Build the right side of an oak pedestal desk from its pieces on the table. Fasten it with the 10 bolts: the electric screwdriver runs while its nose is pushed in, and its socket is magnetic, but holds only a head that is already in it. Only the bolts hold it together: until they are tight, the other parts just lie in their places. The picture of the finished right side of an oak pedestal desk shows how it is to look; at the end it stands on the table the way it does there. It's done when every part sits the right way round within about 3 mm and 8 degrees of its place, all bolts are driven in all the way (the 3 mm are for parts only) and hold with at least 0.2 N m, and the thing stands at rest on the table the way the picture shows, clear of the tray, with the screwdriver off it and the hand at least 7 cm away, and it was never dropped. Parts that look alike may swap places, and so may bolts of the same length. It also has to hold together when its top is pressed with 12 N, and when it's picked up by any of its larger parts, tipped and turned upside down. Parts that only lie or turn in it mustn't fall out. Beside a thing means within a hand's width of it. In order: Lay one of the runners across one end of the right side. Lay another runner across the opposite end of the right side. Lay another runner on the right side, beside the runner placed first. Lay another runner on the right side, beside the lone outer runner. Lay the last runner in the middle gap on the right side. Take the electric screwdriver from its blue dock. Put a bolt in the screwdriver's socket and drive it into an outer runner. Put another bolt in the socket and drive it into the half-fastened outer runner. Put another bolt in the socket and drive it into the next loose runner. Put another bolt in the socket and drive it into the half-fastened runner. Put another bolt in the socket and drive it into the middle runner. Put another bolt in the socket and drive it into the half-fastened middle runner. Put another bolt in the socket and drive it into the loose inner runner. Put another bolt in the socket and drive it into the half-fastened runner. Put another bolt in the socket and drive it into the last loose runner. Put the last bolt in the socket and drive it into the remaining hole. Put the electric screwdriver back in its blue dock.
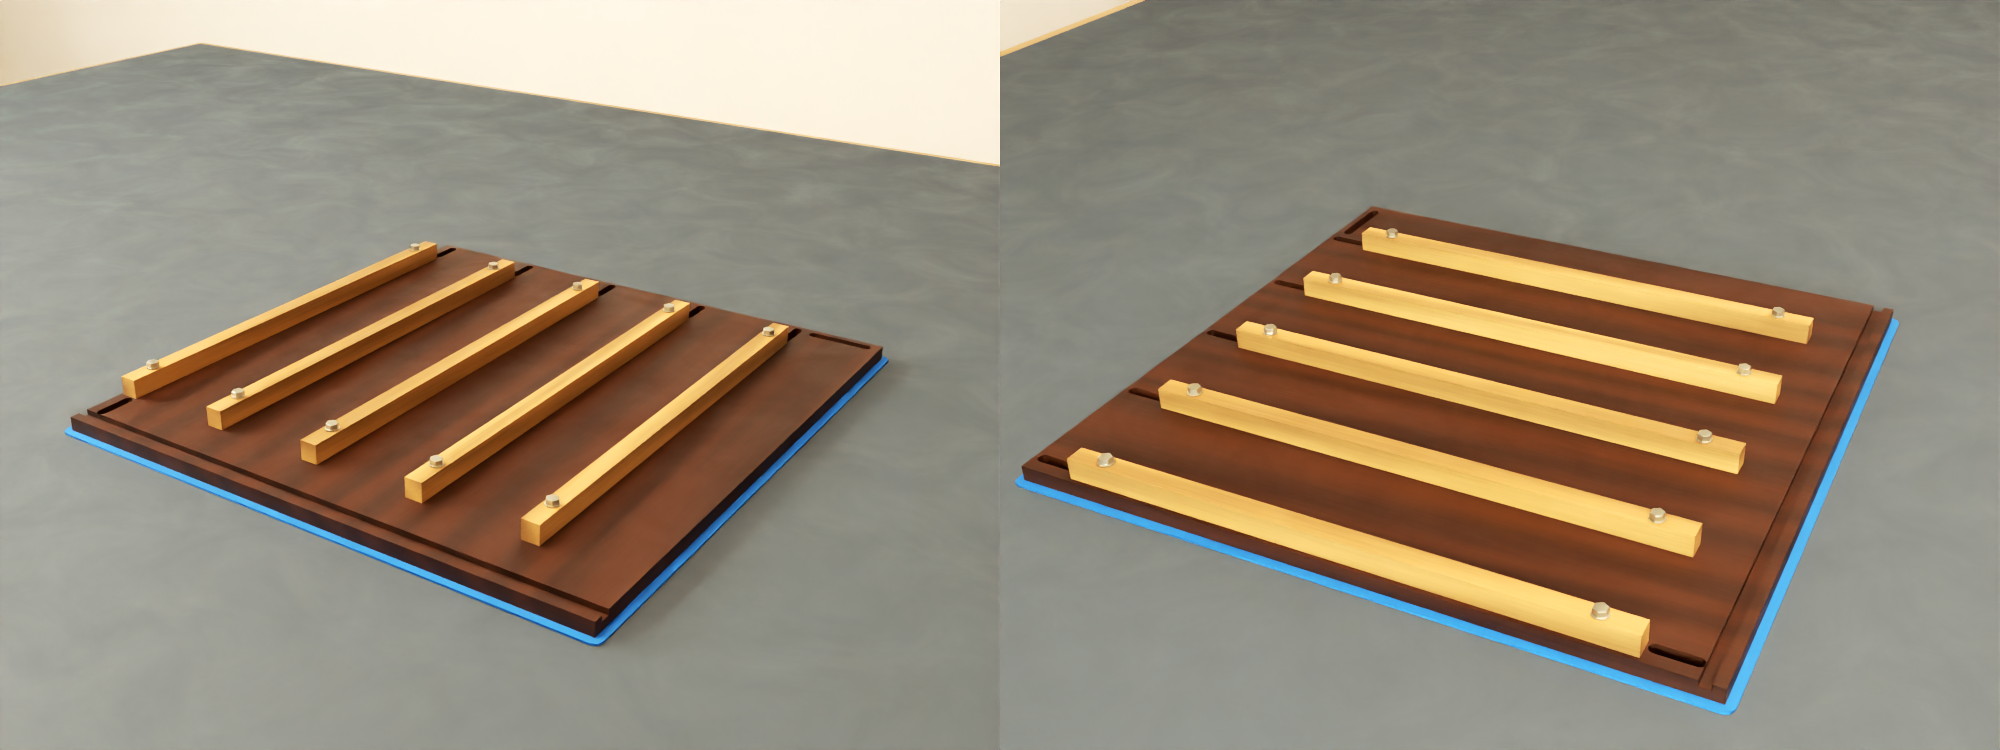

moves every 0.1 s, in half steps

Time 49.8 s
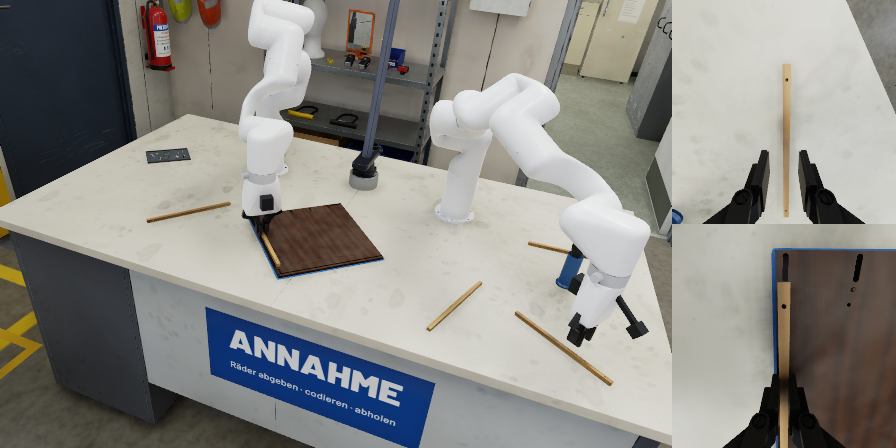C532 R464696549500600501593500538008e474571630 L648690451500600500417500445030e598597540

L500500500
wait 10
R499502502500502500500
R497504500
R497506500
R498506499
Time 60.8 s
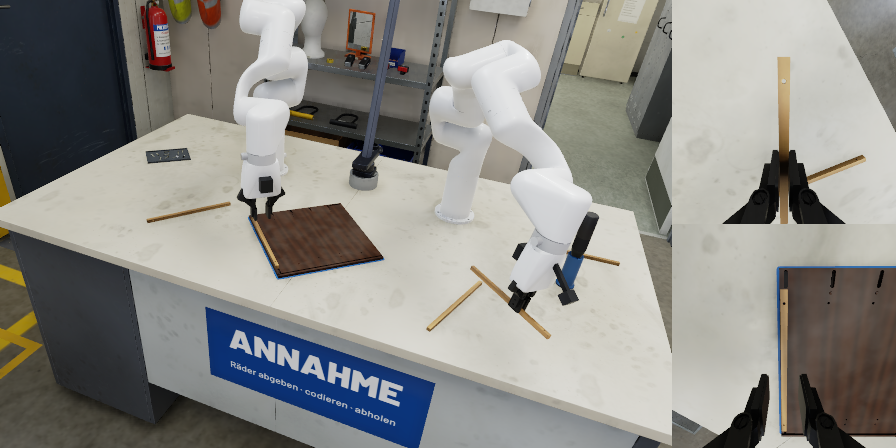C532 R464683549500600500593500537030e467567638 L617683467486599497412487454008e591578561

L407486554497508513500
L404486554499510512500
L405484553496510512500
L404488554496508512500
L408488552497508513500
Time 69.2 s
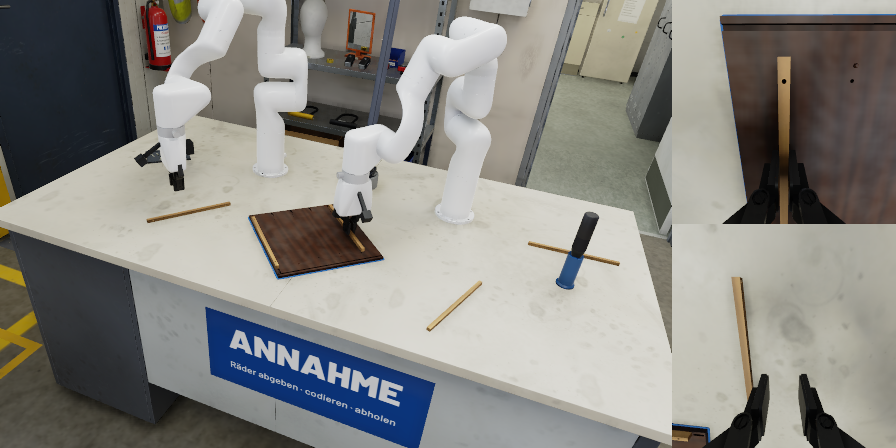C532 R395685589500600501448500586030e448564656 L525697558500600499407499463008e593566593

L499506502
L500506500
L500506500
L500508500
L500508500
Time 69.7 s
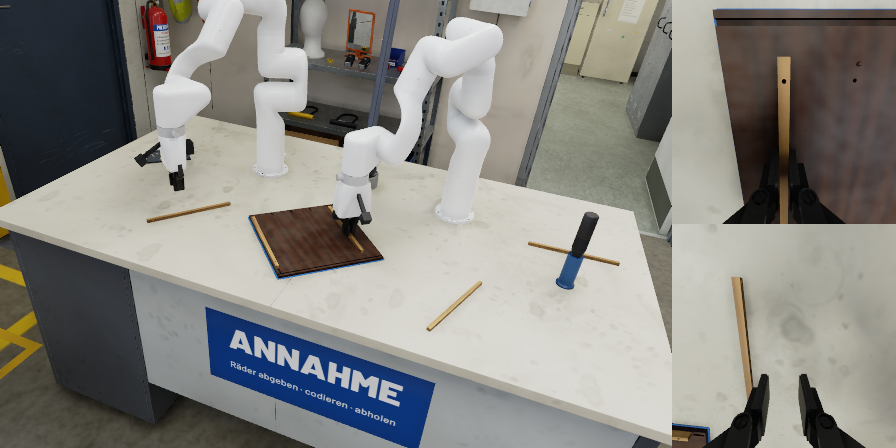C532 R395685589500600501448500586030e448564656 L525699558499600499407499463008e591566594

L499508502
L500500500
L500500500500500500500
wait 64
L500500500500500500522
R508504499
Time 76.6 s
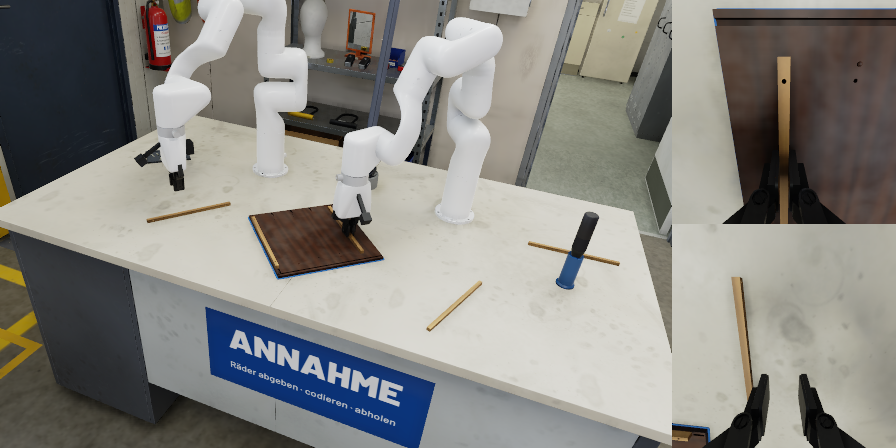C532 R395685589500600501448500586030e448564656 L525699558500600500407499463008e591566594

R518508496 L500500503
R538514494 L500498503
R552520492 L500494500
R562526492 L500482497
R561526490 L500466497
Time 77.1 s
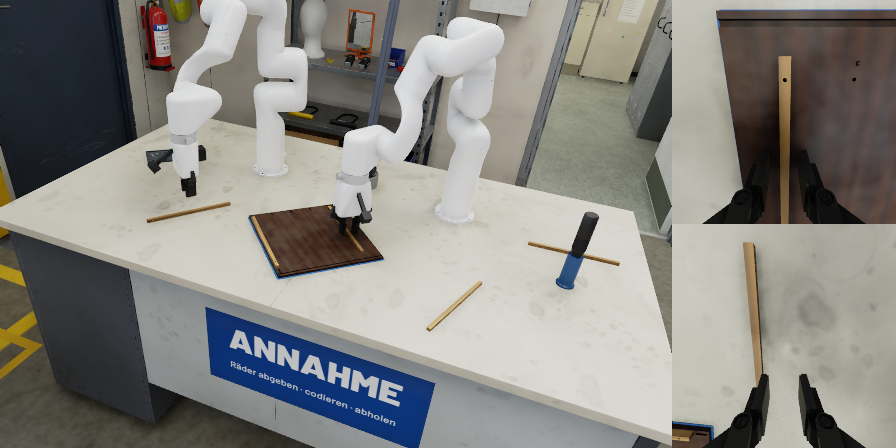C532 R404689588500600501448499585030e449564656 L525698558500600500407500463030e593566594

R559526490 L498452499
R551528494 L500446500
R538528494 L500452500
R522528497 L501462498
R510524497 L502480501
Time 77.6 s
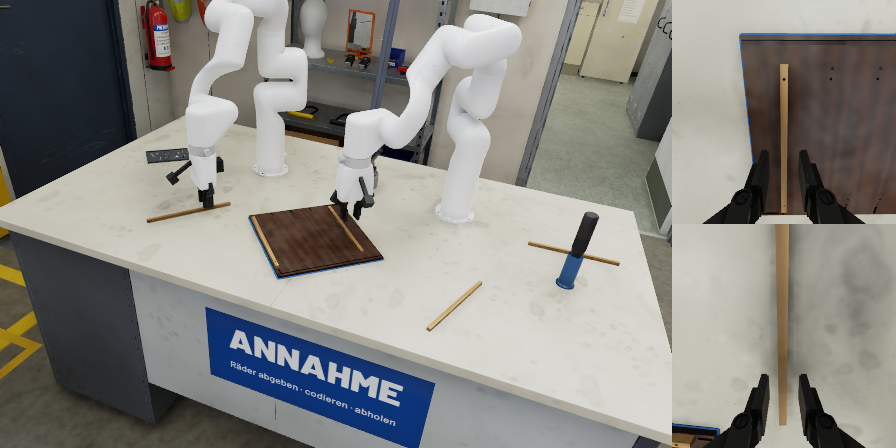C532 R417697585500600501448499586030e451564650 L525685558500600499407499463030e604564595

R506522502 L498490499
R502516501
hold
hold
R501498498500500500470
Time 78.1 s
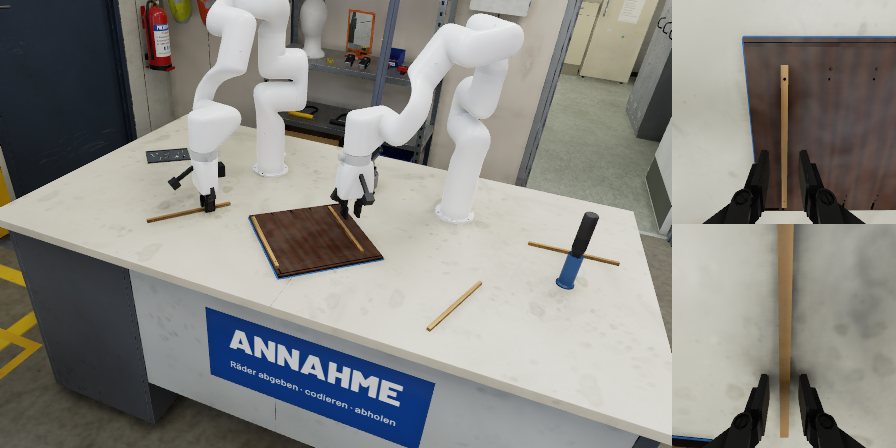C532 R418700585500600501448500585030e453564646 L525684558500600499407499463030e604564595

hold
hold
hold
hold
hold
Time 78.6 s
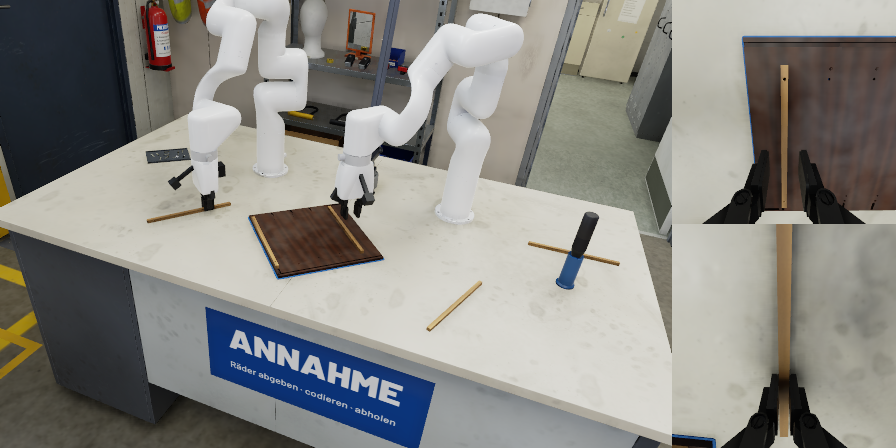C532 R418700585500600501448500585010e453564646 L525684558500600499407499463030e604564595

hold
hold
hold
hold
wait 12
R500496500
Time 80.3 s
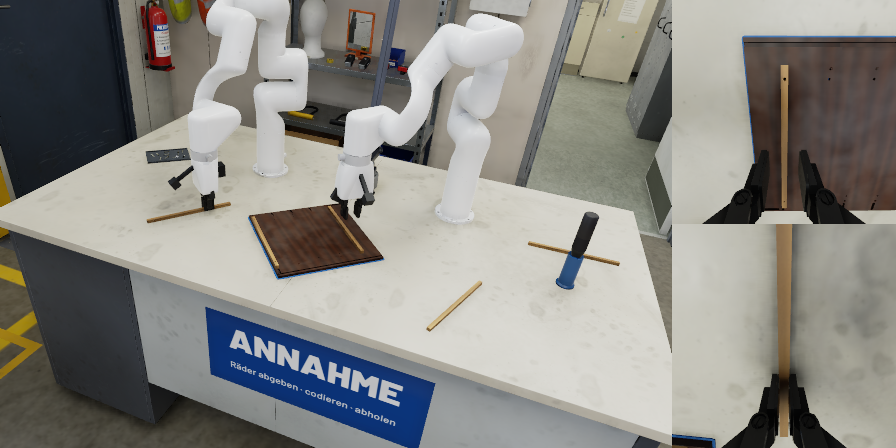C532 R418700585500600501448499585009e453564646 L525684558500600499407499463030e604564595

R500480500
R500462500
R504444498498500499500
R514438488497496495500 L497500498
R536448464491492485500 L483498489503504502500
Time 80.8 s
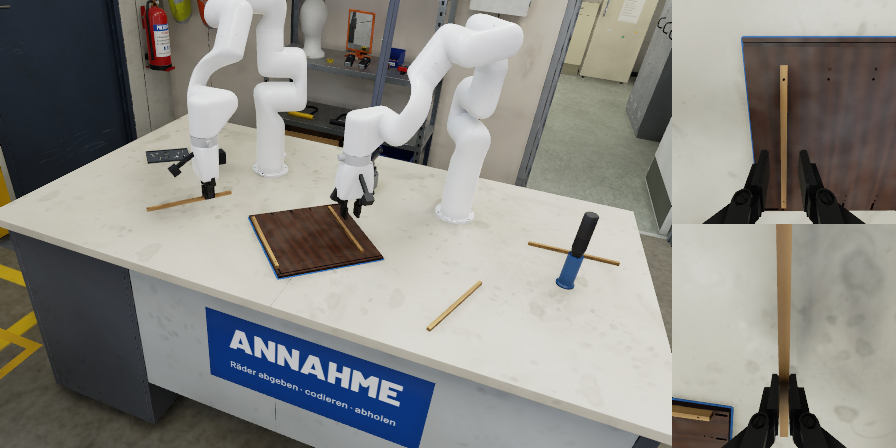C532 R420688583503600498447503584009e449564661 L524684558499600500407499463030e604564595

R557464443486488479500 L467494477505510507500
R572480434483484476500e489502489 L453492463505514509500
R580484428479484476500 L437490451507518513500
R582488427477484474500 L428490443509522515500
R585486430474484475500 L424490438508524516500
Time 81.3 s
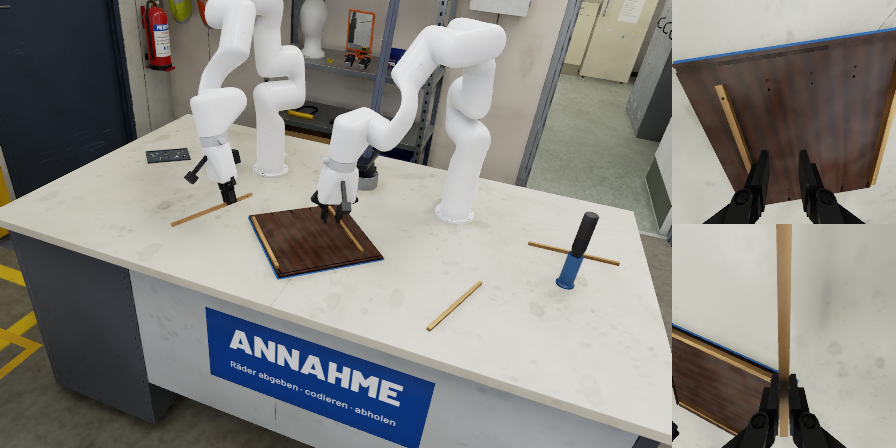C532 R438683567523596485439527575009e447564658 L511682547491599506403493476030e592566592

R585484437474486477500 L422492441508524519500
R590482446474486477500 L421490438507524521500
R597480454476486479500 L425488434508526522500
R600480466476488482500 L427484435507530526500
R604484480478490483500 L433482430507534531500
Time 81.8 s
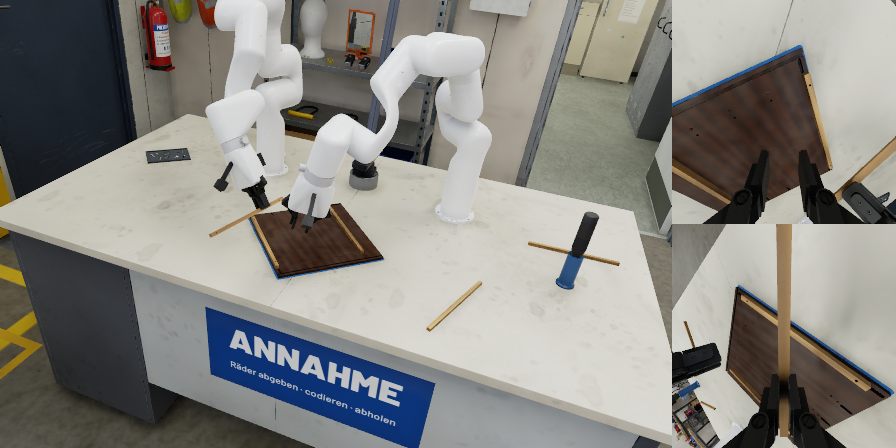C532 R466678553546583468439555556009e451564652 L489678529474595519404473502030e577574583

R602488493480492484500 L441478436506538535500
R604486497481492485500 L466476446505540539500
R602484496483492489500e502500494 L494474462504540544500
R591488490488496493500 L529472482503536545500
R583492481492496494500 L556472500501534544500
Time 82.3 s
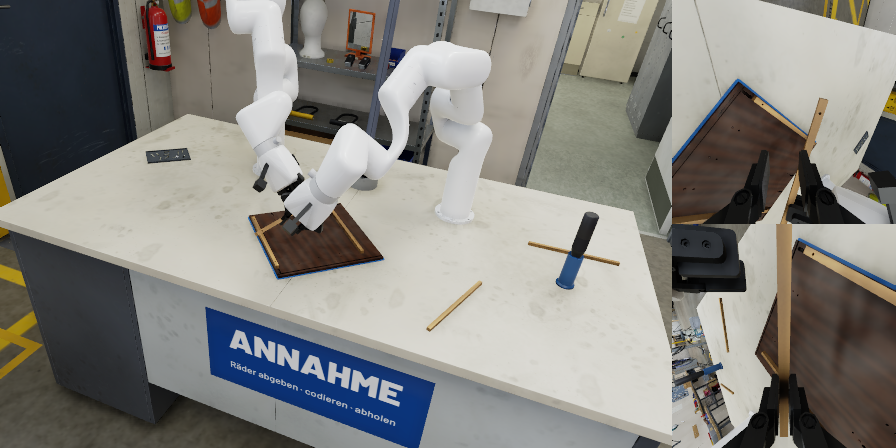C532 R490675551555573460442568544009e453564651 L485672519453582534423444530030e577578571

R571496474495498496500 L565476508498526534500
R559496470 L558482517499520524500
R544498476498500499500 L543490516499512517500
R525500481 L528494509501506511500
L512498507502504504500
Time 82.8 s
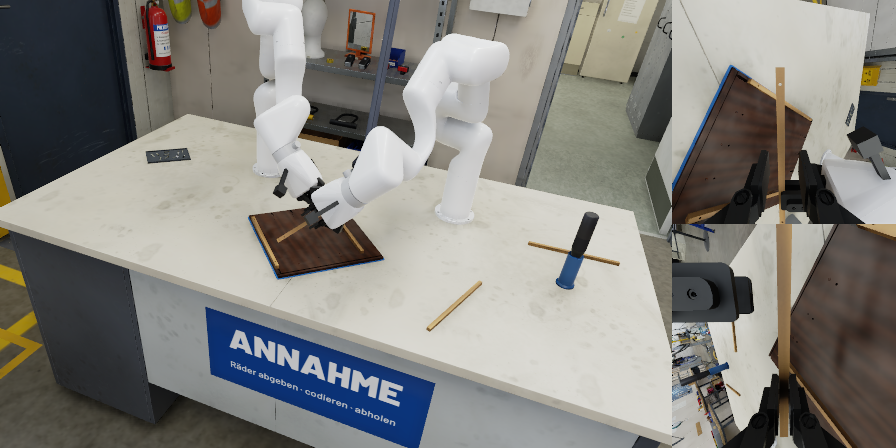C532 R504674545557571459443571542009e465565646 L498668522442571541443429542030e587573573

R504500498
hold
hold
hold
L502500501
hold
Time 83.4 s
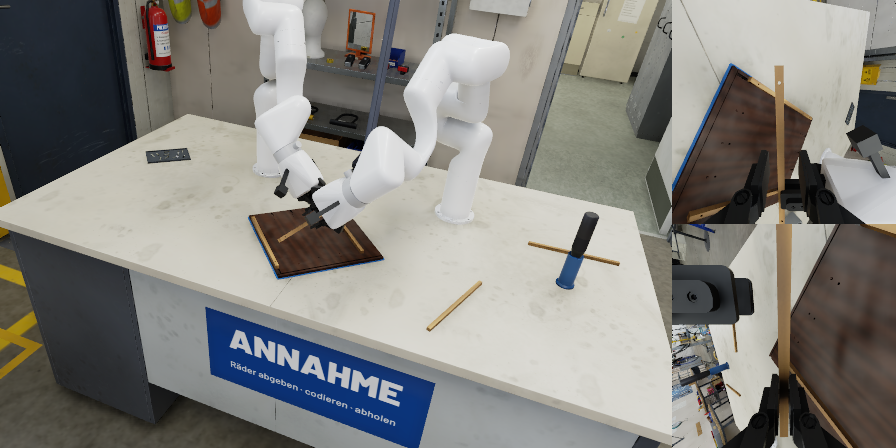C532 R504674545557571459443571542009e466565645 L498668522443571542443429542030e587573573

L500500500
hold
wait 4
L499506502
L495512506
L490520513501502498500
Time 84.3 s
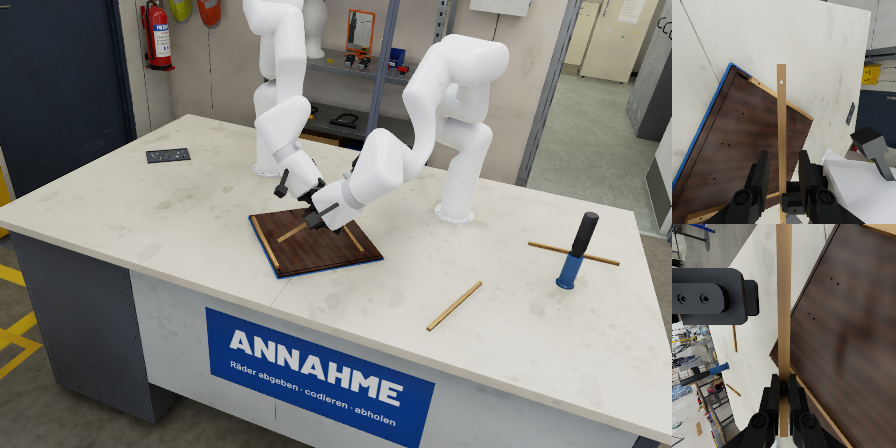C532 R504674545557571459443571542009e466565645 L498670523443571542443429542030e587573572

L487522513
L490522510501500498500
L493516509e488504503
L495510509
hold
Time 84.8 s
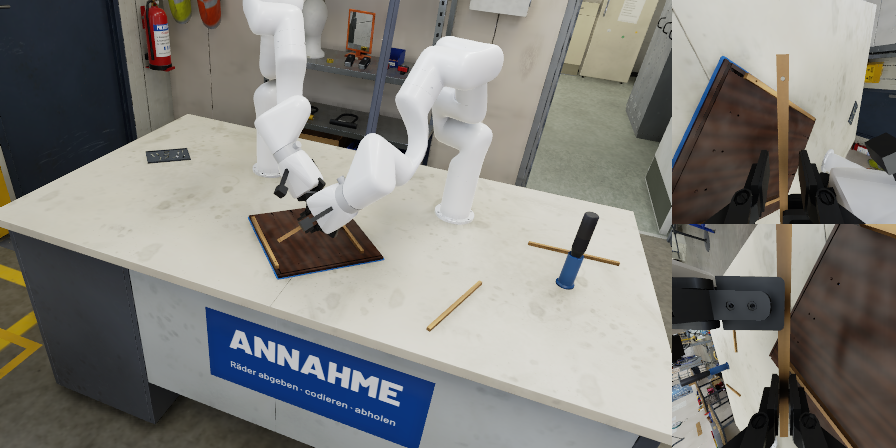C532 R504674545557571459443571542009e466565645 L495674526444571543443429542030e584575572

L501502498500500500500
L500500500500500500470
hold
hold
hold
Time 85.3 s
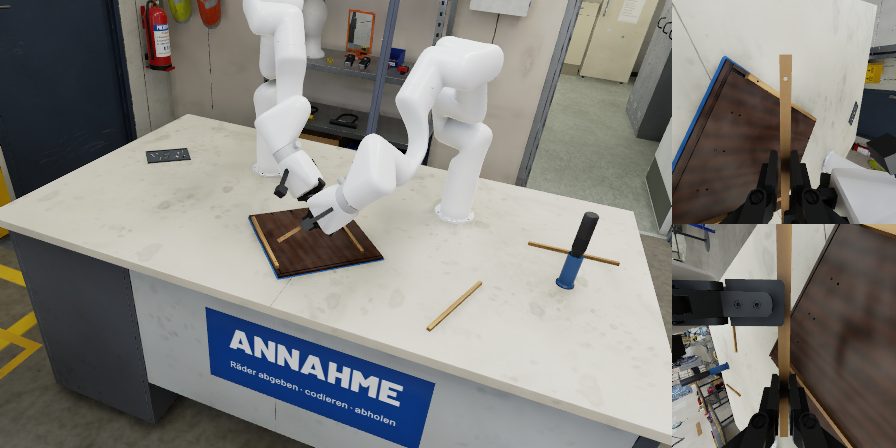C532 R504674545557571459443571542009e466565645 L496674526444571543443429542009e584575572

hold
L501500498
hold
hold
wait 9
R500500500500500500521
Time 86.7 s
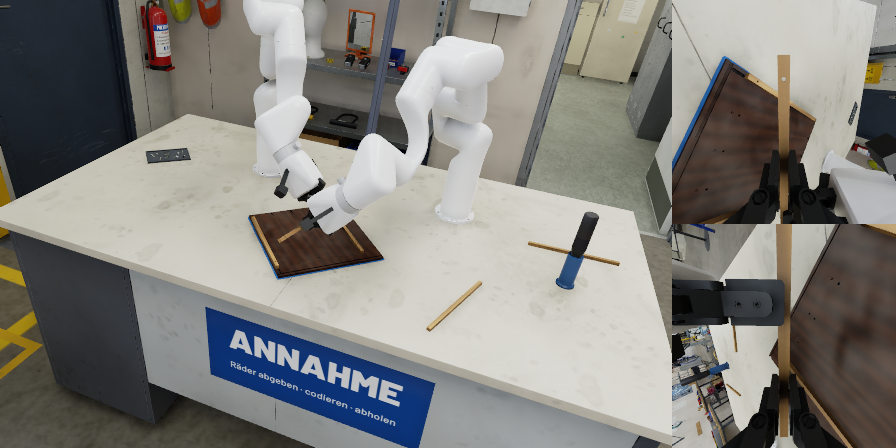C532 R504674545558571459443571542009e466565645 L496674526444571543443429541008e584575572

hold
hold
R500498500
hold
hold
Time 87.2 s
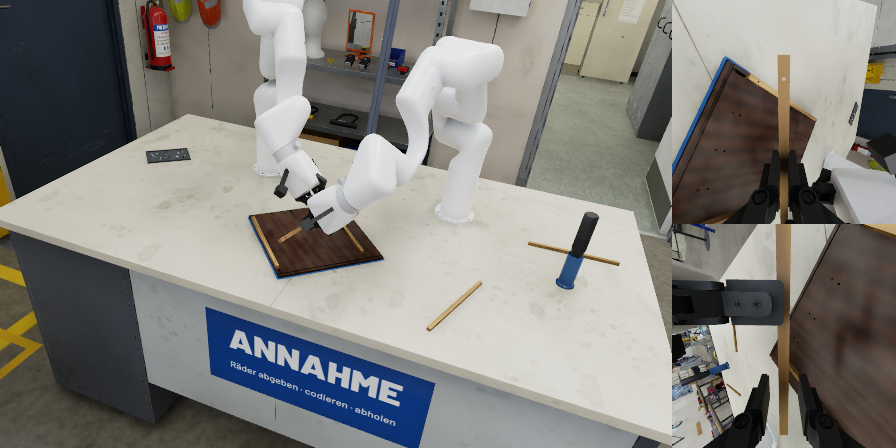C532 R504674545558571459443571542030e466565645 L496674525444571542443429542008e584575572

R495494503
R485484509
R472468516
R460452525
R442448518 L498502503501498496500
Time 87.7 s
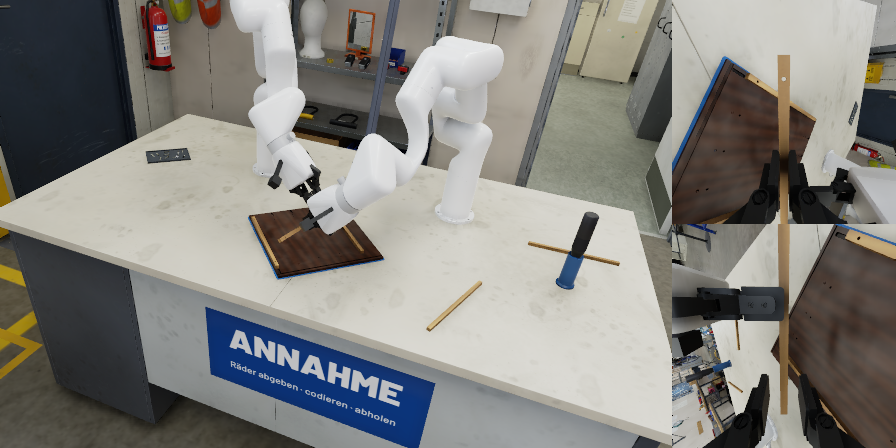C532 R499668548557571459443571542030e452564652 L496674526444571543443429542008e584575572

R425452502 L493504505502494491500
R416466485 L490508510501488483500
R408478471e488502509 L490512513500480474500
R407488476 L485514519500474467500
R407490493 L484514520500472464500
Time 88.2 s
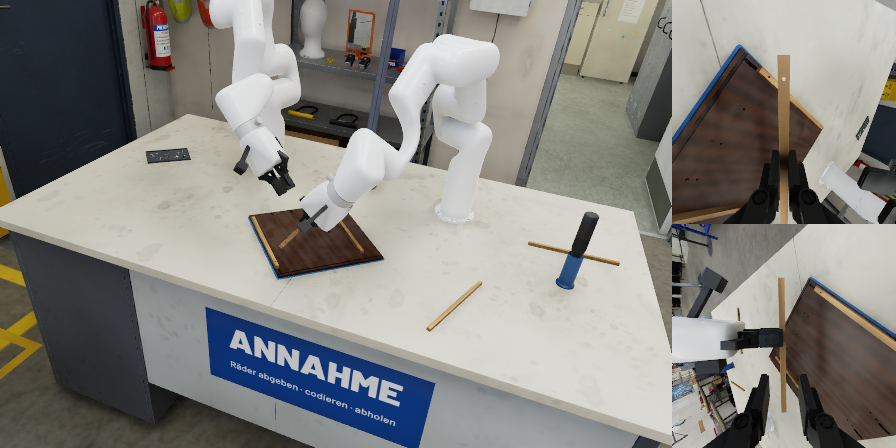C532 R477660545557571459443571542030e442565659 L493677528452580536426441531008e582574575

R405494514 L481514521497470465500
R410494531 L482514519494468465500
R413496543 L484516520494466465500
R415494547 L482516524493466467500
R427494547e482512552 L484514520492464468500
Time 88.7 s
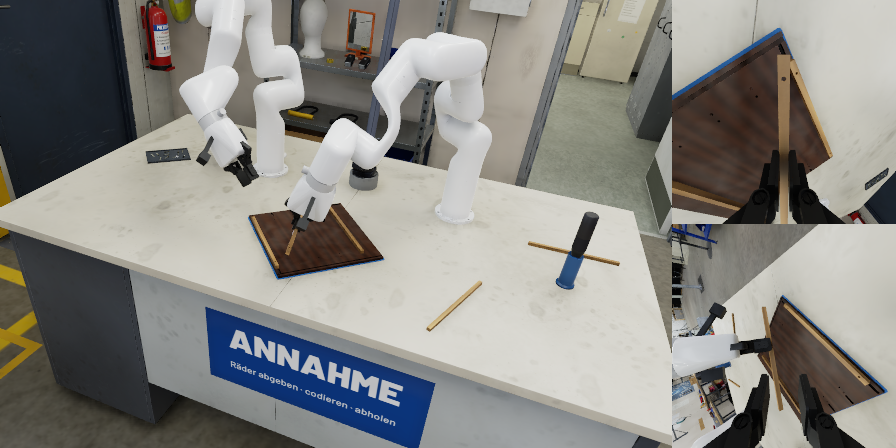C532 R453658553557571459443571542030e437567669 L489681534471593522405469507008e577574582

R437492545 L484514520491464470500
R453494537 L483514522489464471500
R470494525 L483514522488462470500
R483498512 L485516519487464475500
L488524516487470477500
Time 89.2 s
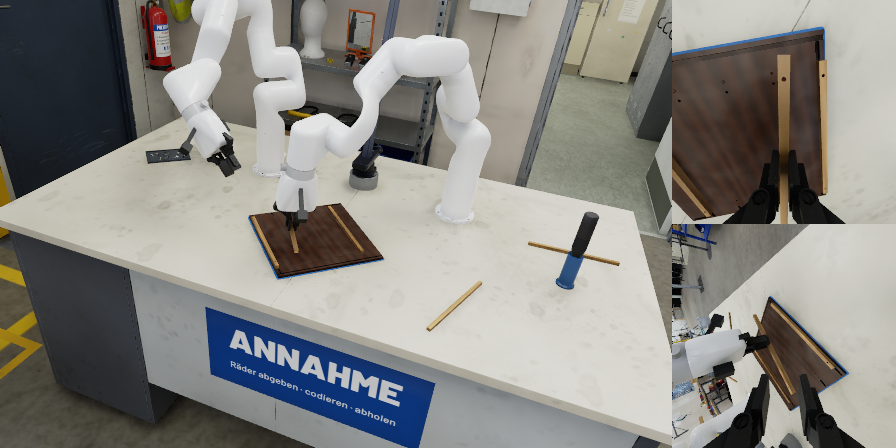C532 R441657561557571459443571542030e435569678 L484685539491599506403493476008e569578588

R499500502 L491536511490476484500
L491544511493484489500
L495544503497490495500
L499536502
L500520500
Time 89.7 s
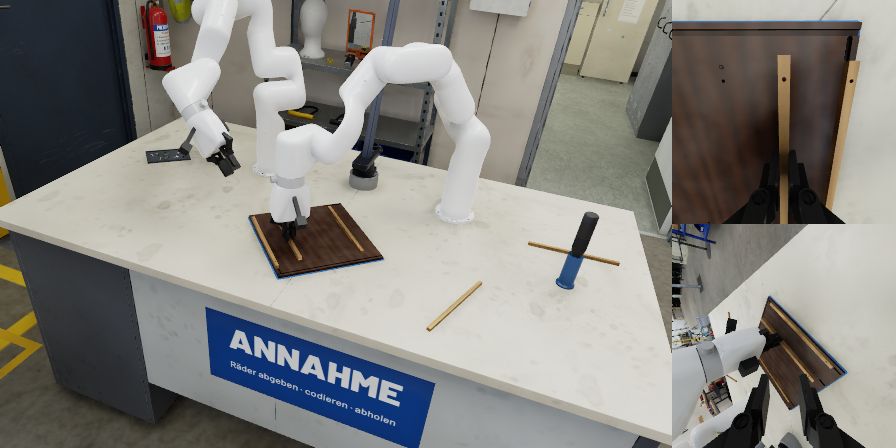C532 R441657562557571459443571542030e435569678 L483695541500600500407500463008e562583590

L502512501
hold
hold
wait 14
L497500500
L497502500
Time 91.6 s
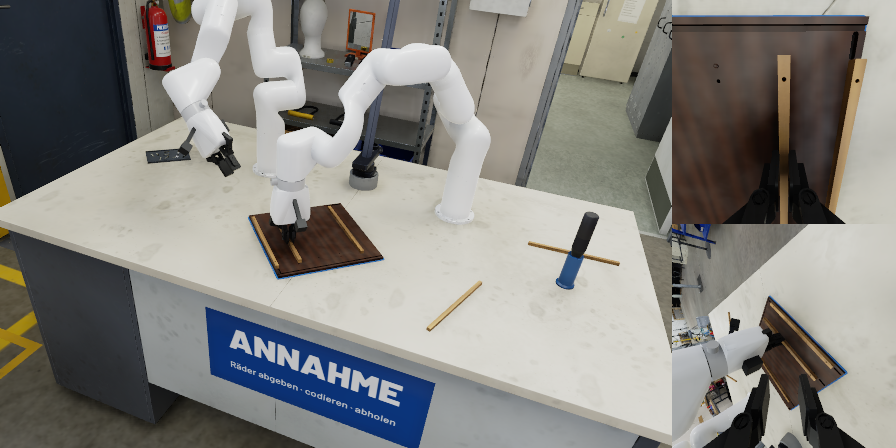C532 R441657562557571459443571542030e435569678 L483696541500600500407500463008e562584590

L499506502
L502508501
L502506501
L500506500
L500506500
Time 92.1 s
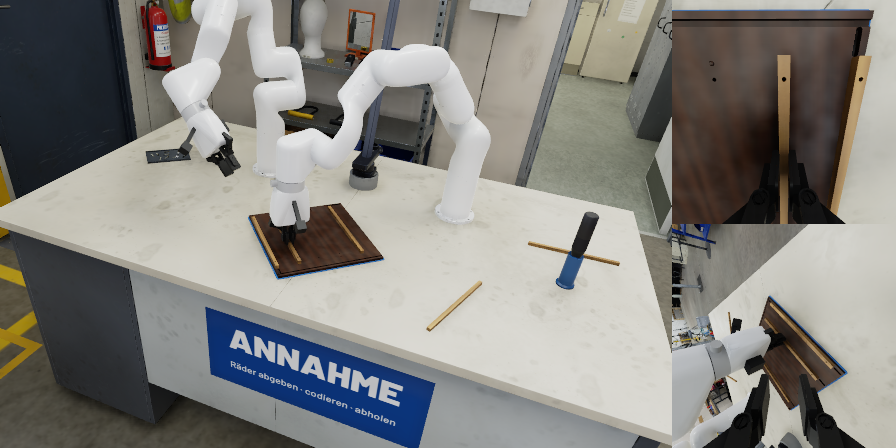C532 R441657562557571459443571542030e435569678 L482698541499600500407500463008e561584590

L500508500
L501508498
hold
hold
L500500500
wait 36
L500500500500500500522
L501500498498500499500
L501498498
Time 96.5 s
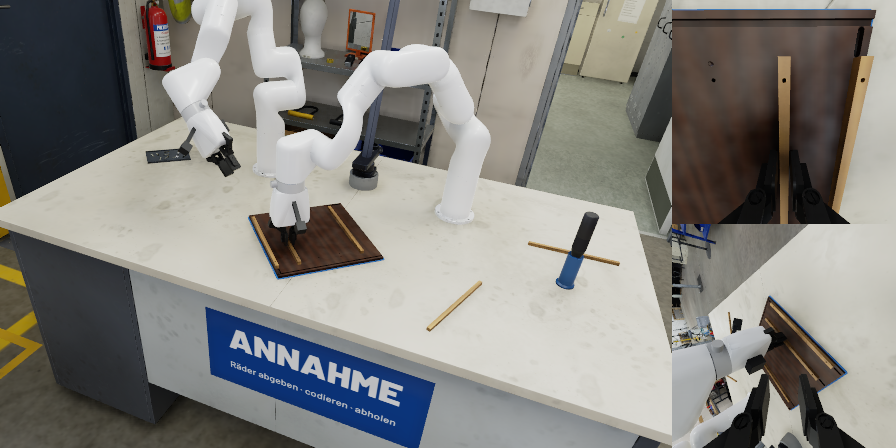C532 R441657562557571459443571542030e435569678 L483698541500600500407500463018e561584590

hold
L499498502
hold
hold
L500496500
L500490500
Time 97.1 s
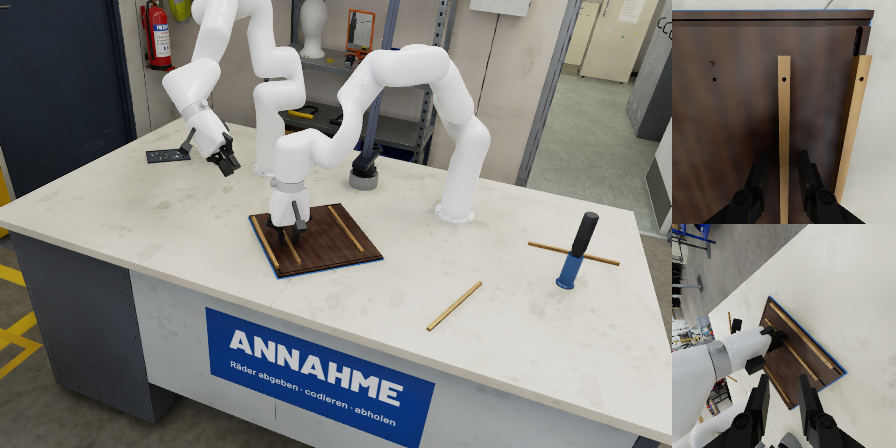C532 R441657562557571459443571542030e435569678 L483698541500600500407500463030e561584590

L500468500
L504444501
L528432497500496500500
L563440494500492500500
L590460489500490500500
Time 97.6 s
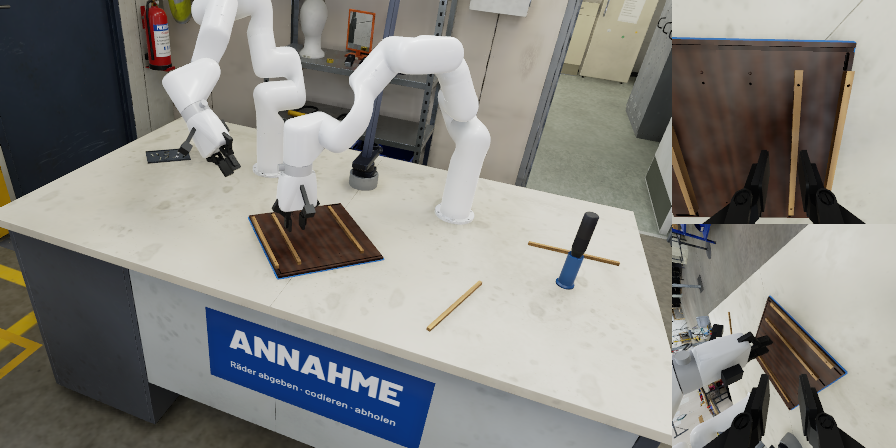C532 R441657562558571459443571542030e435569678 L489684541500600499408499460030e570576592

L599474494500490500500
L608488495501488498500
L605486493501488498500
L607488493501488498500
L608490495501488498500
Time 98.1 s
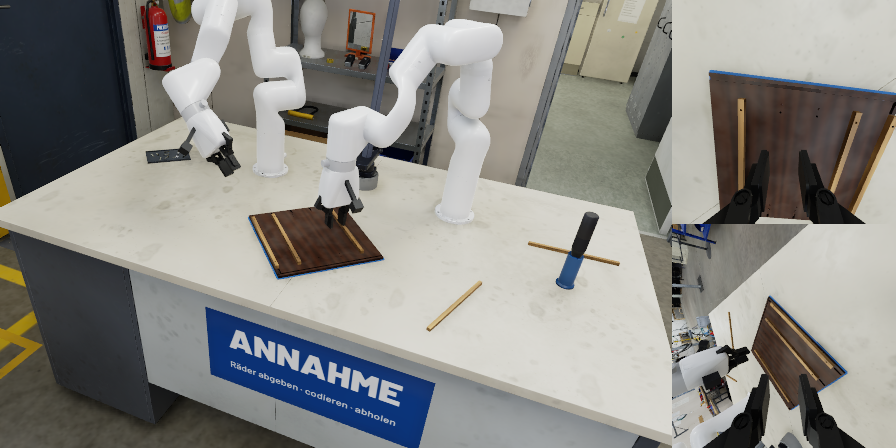C532 R441657562558571459443571542030e435569678 L514680539500600500412499452030e592566593

L608488495500486500500
L605488496500488500500
L609488494501488498500
L605492496501488498500
L609492494500486497500e602510519
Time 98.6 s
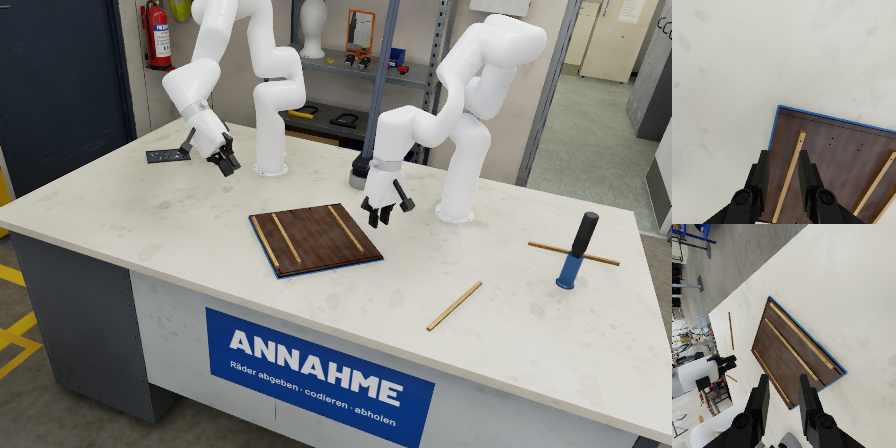C532 R441657562558571459443571542030e435569678 L543677538499600500418499442030e619563595

L608494495500488497500
L608494495501488498500
L612496499501488498500
L608496501500488500500
L610496502500488500500
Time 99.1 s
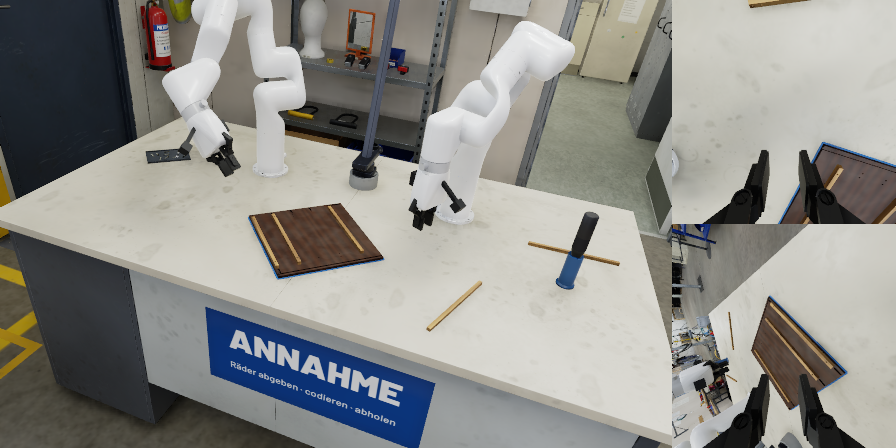C532 R441657562558571459443571542030e435569678 L572675537499600500426499433030e643570607

L612496504500488497500e556544577
L610496505500486497500
L609498507501486498500
L609500507501488498500e511542580
L609502507501488496500
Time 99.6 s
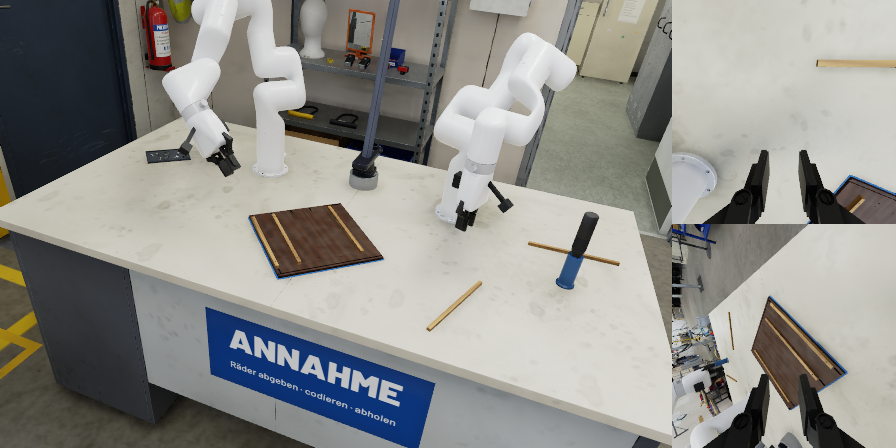C532 R441657562558571459443571542030e435569678 L604675539499600499435499424030e653582629

L613504508500486497500e487534571
L613506512501488498500
L610506512501488498500
L611508511500486497500e473512537
L609510509500486497500
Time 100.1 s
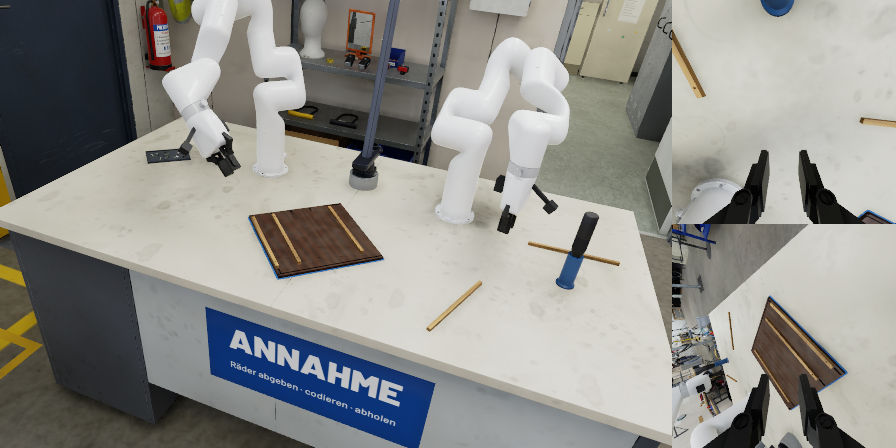C532 R441657562558571459443571542030e435569678 L633677542499600499444499417030e648589645

L611510511501488498500
L613510512501488498500e482494506
L613510515500486497500
L614510516500486497500
L607512515501488498500e503492490
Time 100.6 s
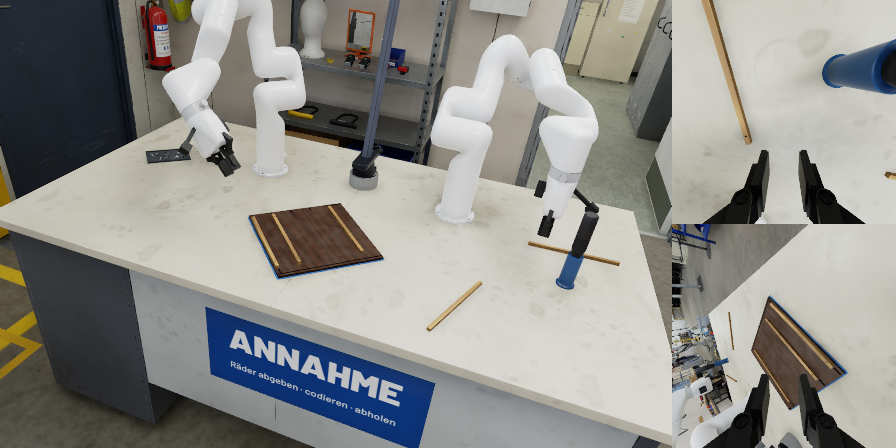C532 R441657562557571459443571542030e435569678 L660680545500600499453499412030e644588646

L609514517500488500500
L612514516498486499500
L609514514500486497500e522496479
L595518511500490497500
L577526512501492498500
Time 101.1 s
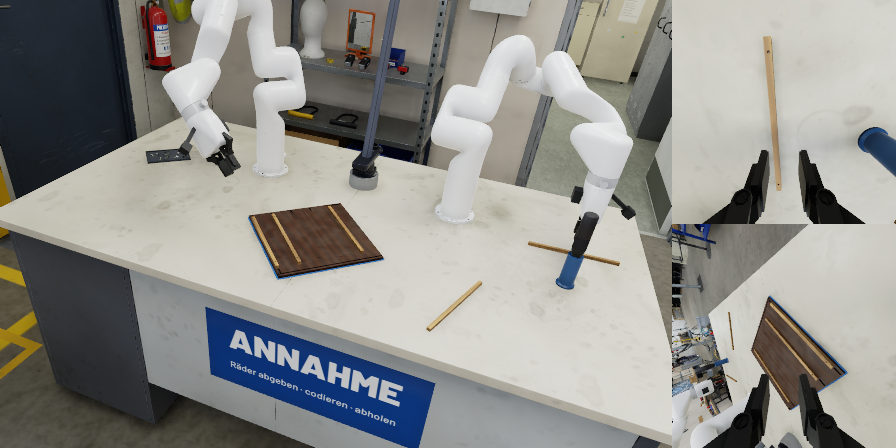C532 R441657562558571459443571542030e435569678 L690685549500600500464500407030e649587641

L552528508501494498500
L526526503498496499500
L508516499
L503506500
hold
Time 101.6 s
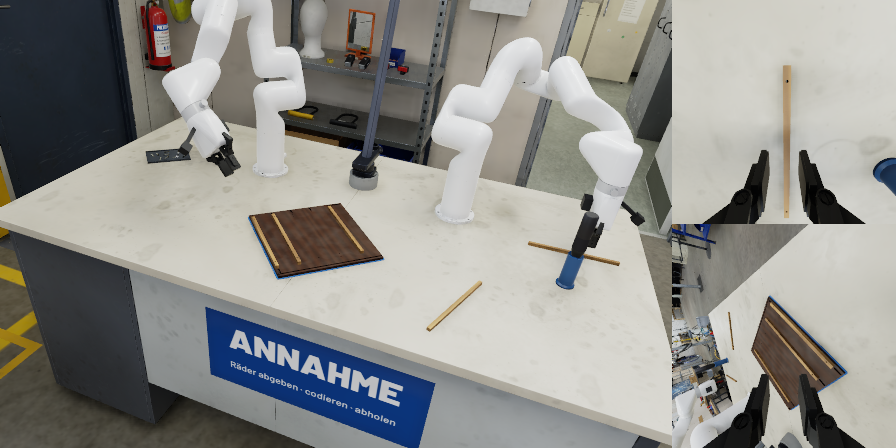C532 R441657562557571459443571542030e435569678 L698690551500600499467499406030e653588638

hold
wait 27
L500502500
L498514499
L495528496
L495536496e520512490
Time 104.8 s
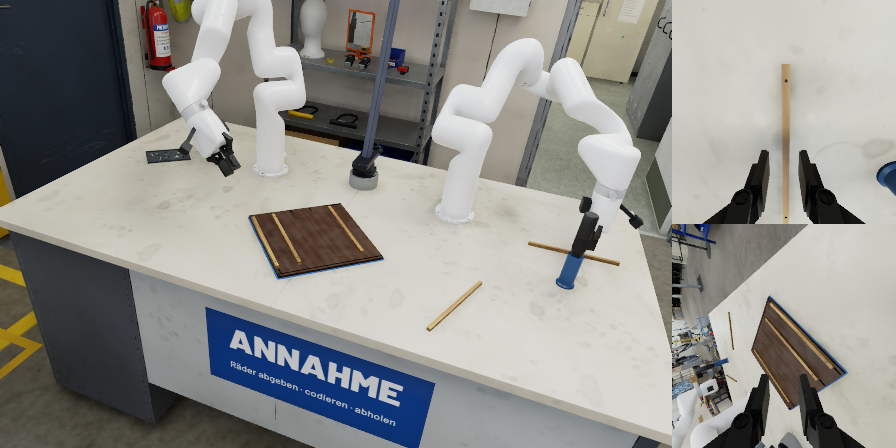C532 R441657562557571459443571542030e435569678 L697692550500600499467500406030e654588637

L497538495
L500534497
L500526497
L500516500
L500506500
